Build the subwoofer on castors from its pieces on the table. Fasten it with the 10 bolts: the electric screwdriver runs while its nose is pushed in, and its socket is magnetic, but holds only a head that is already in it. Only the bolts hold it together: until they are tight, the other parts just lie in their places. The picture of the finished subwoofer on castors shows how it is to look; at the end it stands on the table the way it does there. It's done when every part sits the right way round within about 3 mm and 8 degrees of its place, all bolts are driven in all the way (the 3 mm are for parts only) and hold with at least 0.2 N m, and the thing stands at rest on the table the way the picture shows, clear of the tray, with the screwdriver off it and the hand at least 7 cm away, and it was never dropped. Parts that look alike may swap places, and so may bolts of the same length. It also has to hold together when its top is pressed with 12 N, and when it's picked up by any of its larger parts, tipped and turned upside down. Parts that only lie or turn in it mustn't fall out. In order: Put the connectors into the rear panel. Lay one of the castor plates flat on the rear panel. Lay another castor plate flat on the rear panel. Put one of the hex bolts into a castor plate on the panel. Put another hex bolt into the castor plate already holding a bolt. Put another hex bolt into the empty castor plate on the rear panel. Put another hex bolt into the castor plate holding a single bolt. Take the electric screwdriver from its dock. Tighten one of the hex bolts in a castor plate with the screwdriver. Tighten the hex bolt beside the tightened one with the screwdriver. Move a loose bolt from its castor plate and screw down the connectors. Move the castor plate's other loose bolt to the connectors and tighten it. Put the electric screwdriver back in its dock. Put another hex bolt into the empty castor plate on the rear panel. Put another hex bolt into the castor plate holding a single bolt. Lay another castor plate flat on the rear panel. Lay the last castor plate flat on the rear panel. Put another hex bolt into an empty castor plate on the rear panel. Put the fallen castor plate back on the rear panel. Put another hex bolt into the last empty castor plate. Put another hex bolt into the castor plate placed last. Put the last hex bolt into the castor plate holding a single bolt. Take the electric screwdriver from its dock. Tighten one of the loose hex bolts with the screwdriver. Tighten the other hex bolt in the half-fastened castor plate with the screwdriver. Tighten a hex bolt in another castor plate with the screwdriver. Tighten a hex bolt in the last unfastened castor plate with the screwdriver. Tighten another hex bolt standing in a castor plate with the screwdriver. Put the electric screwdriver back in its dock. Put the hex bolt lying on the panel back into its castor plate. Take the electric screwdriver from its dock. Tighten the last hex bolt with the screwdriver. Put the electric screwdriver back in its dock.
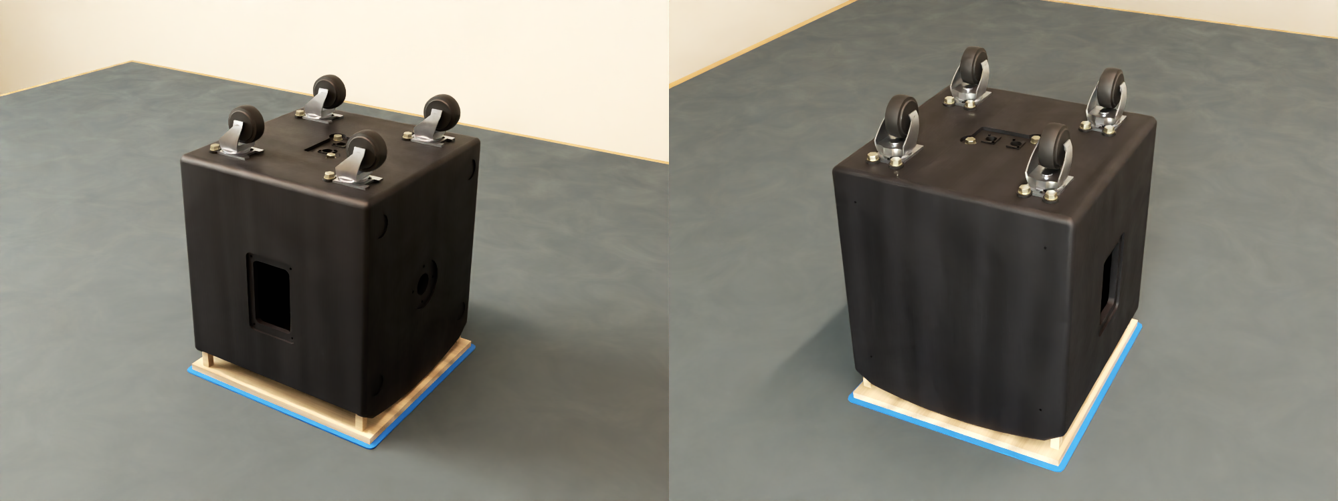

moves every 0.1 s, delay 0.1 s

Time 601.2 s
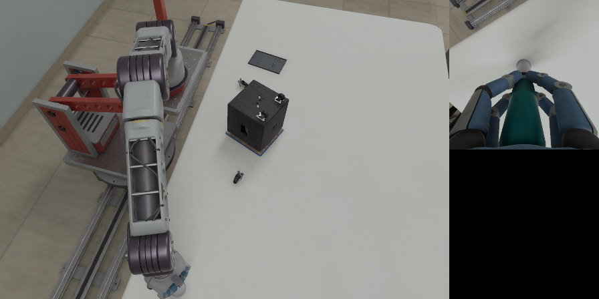C558 R466719290501600500562499578005t520490645i518510645m482510645r482489645e453634381

Rt500499500i500501500m500501500r500499500
hold
Rt500499499i500501499m500501499r500499499
Rm500501499r500499499
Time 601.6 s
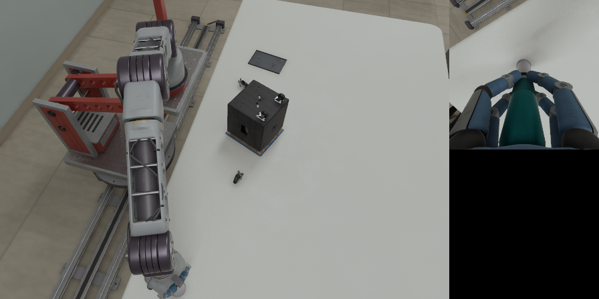C558 R466720290501600500562499578008t520488645i518512646m482511646r482487646e453634380

Rt499496500i500504500m500504500r500496500
Rt499490501i500510500m500510500r500491500
Rt498484501i500515500m500516500r500486500
Rt499484501i500518500m500520500r500482500
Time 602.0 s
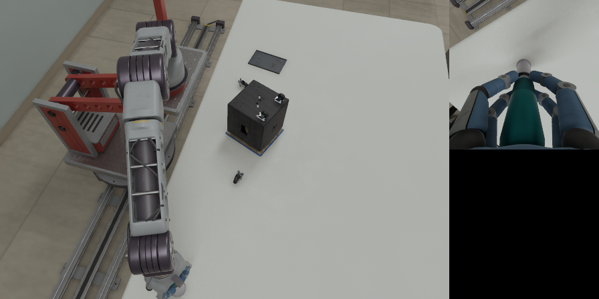C558 R466719290501600500562499578021t519481646i518518646m482518646r482481646e453634381

Rt499488500m500514500
Ri500507501m500507501r500493501
Rt500498500
hold
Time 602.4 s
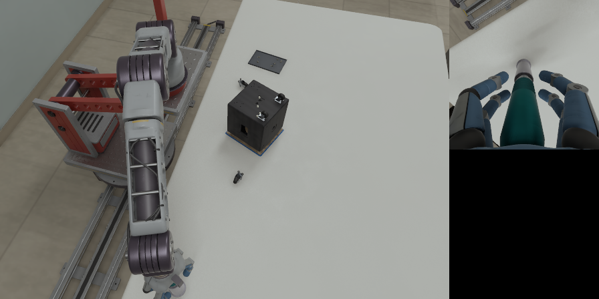C558 R466719290501600500562499578051t518467646i518533647m482534647r482467647e453634381

Rm500499500
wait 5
R500498500
R500493501
R500487501t500497501i500503500m500503500r500497500
R500481501t500493501i500507500m500507500r500493500
R499475500t500491500i500509500m500510500r500491500
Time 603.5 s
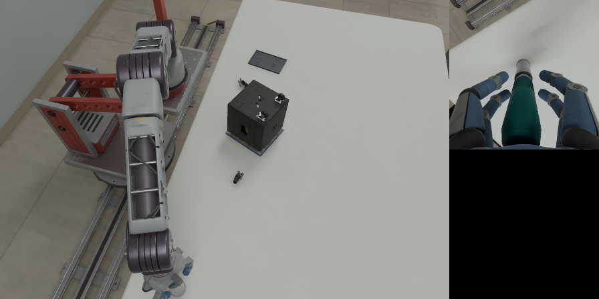C558 R466717290501600500562499578051t518466646i518534647m482533647r482466647e453633381

R499467500
R499462500
R500460501
R500464500
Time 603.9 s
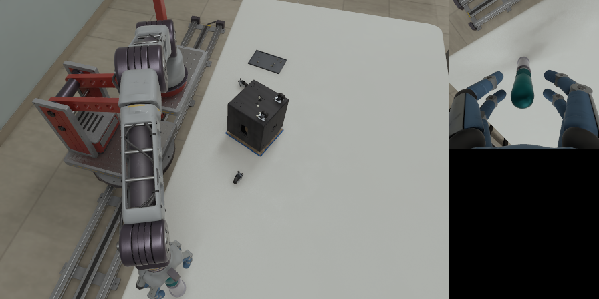C558 R466704290501600500562499578068t518458646i518542647m482543647r482458647e453630383

R501470499
R501478499
R501484500
R501490500
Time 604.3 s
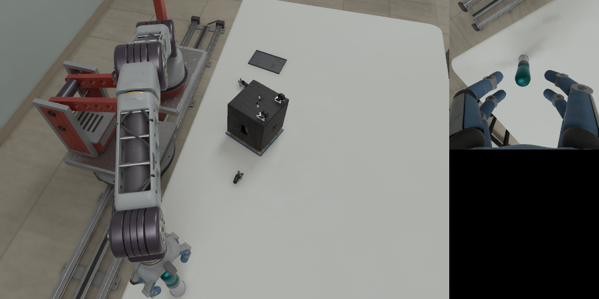C558 R466691290501600500562499578069t518457646i518542647m482543647r482458647e453629384

hold
hold
hold
hold
hold
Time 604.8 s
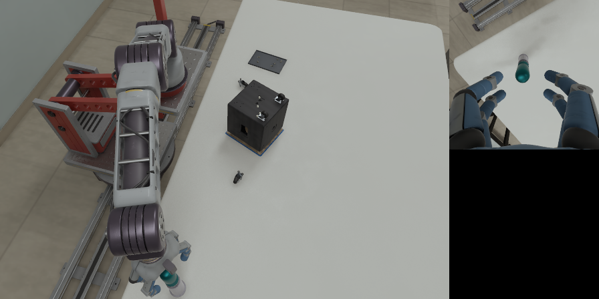C558 R467688290501600500562499578069t518457646i518542647m482543647r482458647e453629383

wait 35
B500502500
B500507500
B500515500
B500523500
B499530500
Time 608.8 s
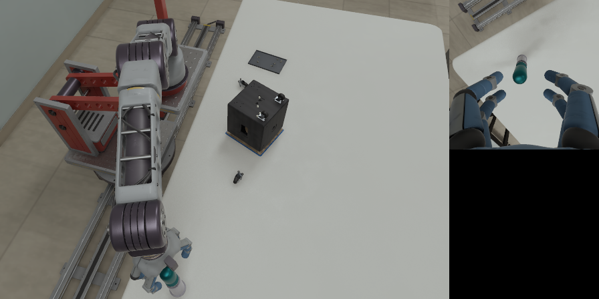C558 R467688293501600500562499578069t518457646i518542647m482543647r482458647e454629386

B499536500
B499542500
B499548500
B499554500
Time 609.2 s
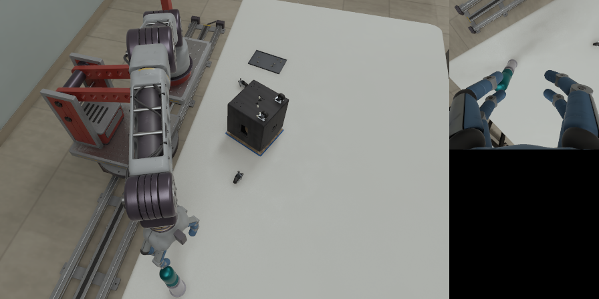C558 R471688307501600501562499578069t518457646i518542647m482543647r482458647e457629400

B499559501
B499563501
B499566500
B499569500
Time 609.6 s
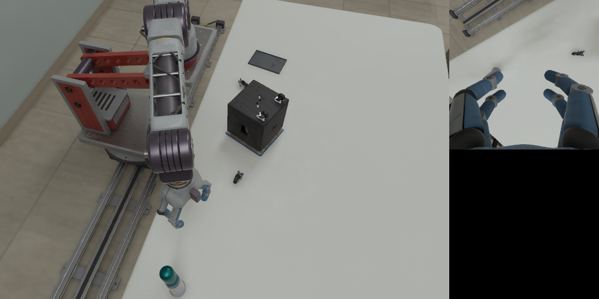C558 R477688330501600500562499578069t518457646i518542647m482543647r482458647e464629423

B499572500
B499574501
B499576500
B499576500
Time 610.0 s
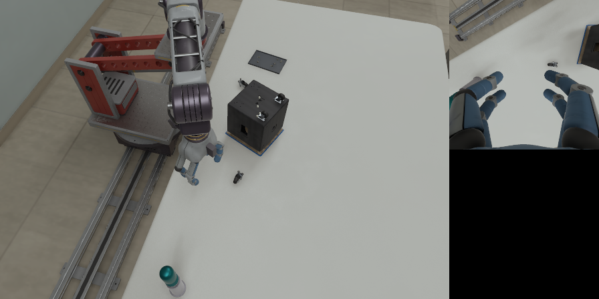C558 R485688359501600500562499578069t518457646i518542647m482543647r482458647e471629452

B498575500
B498574501
B499573501
B500571500
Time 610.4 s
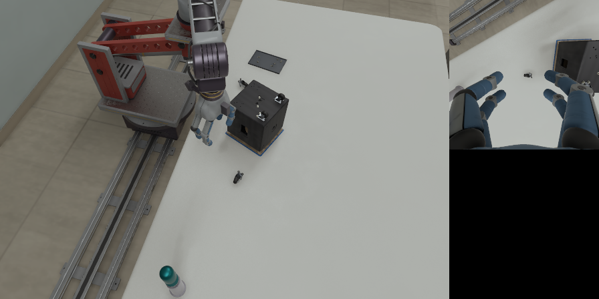C558 R492688390501600500562499578069t518457646i518542647m482543647r482458647e479629483

B499567500
R500500500 B499563500
B499559500
B499555500
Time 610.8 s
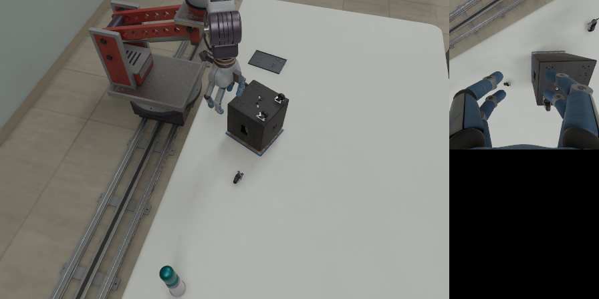C558 R500688418501600500562499578069t518457646i518542647m482543647r482458647e486629511

B499549500
B500543501
B500537501
B499531500
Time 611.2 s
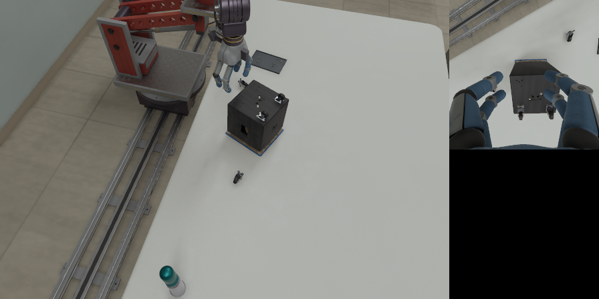C558 R505688438501600500562499578069t518457646i518542647m482543647r482458647e492629531

B499524500
B500516500
B500509500
hold
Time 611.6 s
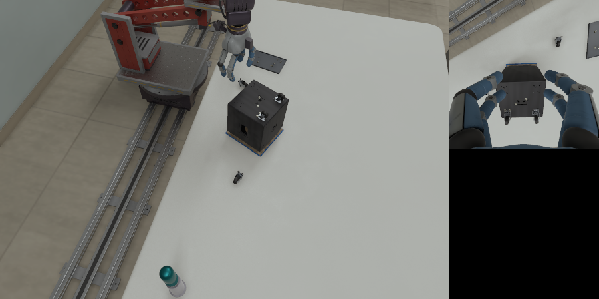C558 R508688449501600500562499578069t518457646i518542647m482543647r482458647e494629542

hold
hold
hold
hold
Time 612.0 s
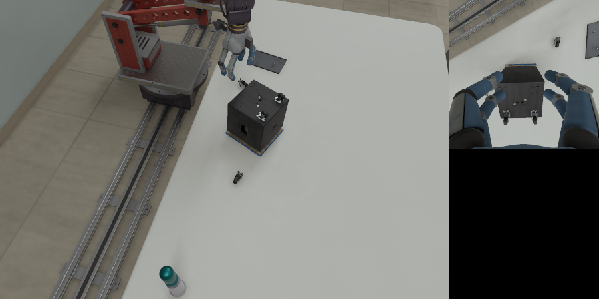C558 R508688449501600500562499578069t518457646i518542647m482543647r482458647e494629542

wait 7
R500499500
R500496501
R501495502t500498500i500503500m500502500r500497500
R503496506500501500500t500494500i500506500m500505500r500494500
R507501512500502500500t500491500i500509500m500509500r500491500
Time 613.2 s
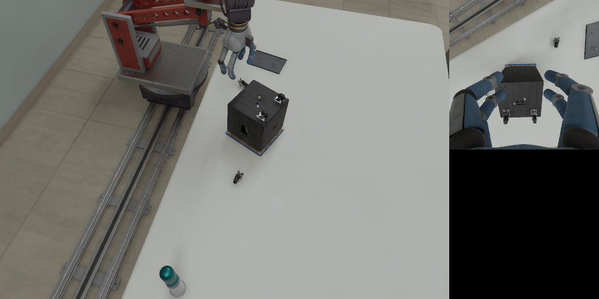C558 R508687450501600500562499578070t518457646i518543647m482543647r482457647e494629543

R511508520500503500500t500489500i500511500m500511500r500489500
R515517527500505500500t500489500i500512500m500512500r500488500
R518524533500506500500t500488500i500512500m500512500r500488500
R520526536500506500500t500489500i500512499m500512500r500488499
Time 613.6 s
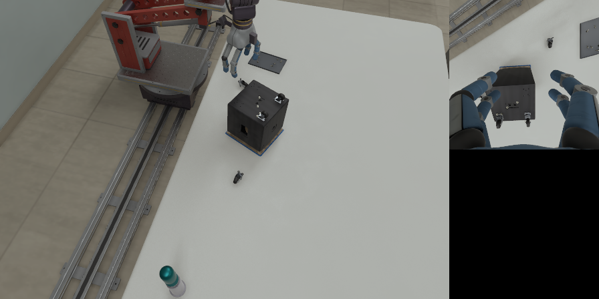C558 R512690457501600500566499575093t519445647i518554647m482554647r482446647e496619549

R520526537500505501500t500489500i500512499m500511500r500489499
R520524536500505501500t500489500i500511500m500511500r500489500
R521525536500506500500i500509500m500508500r500491500
R521525536500506500500t500495500
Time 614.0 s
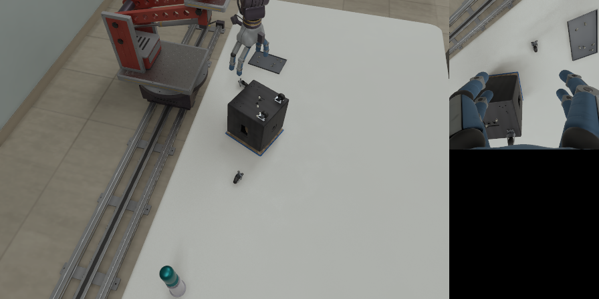C558 R521701472500600500571500570123t519431647i518569646m482569647r482431647e499608559

R521526538500506500500
R521526538500505500500
R521525537500505500500
R521525536501506500500
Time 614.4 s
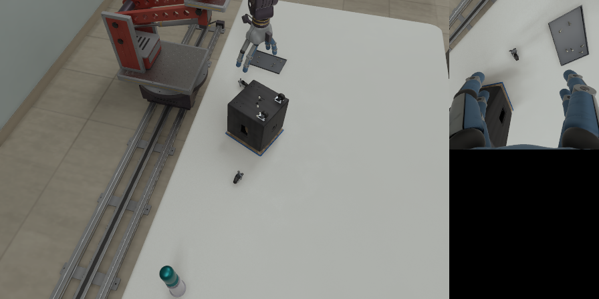C558 R529712488500600499577500564126t519425647i518574647m482574647r482426647e504603566

R522525537501506500500
R523526537500506500500
R524527538500506500500
R523527536500505500500
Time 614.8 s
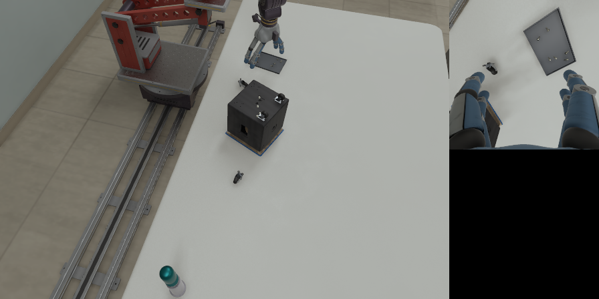C558 R538723503500600499582500557126t519425647i518574647m482574647r482426647e509601571

R518524531500504500500
R513519524500504500500
R509513517
R506508511501502500500
